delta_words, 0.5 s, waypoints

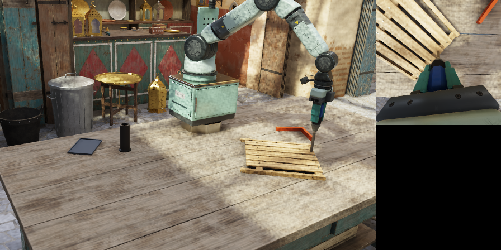R 529 477 1439, 0 100 0, 69 0 72, 32. Camera 645, 2 35 94, 100 -4 0

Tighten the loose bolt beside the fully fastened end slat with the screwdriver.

R down 5 tipaway 0 close 10
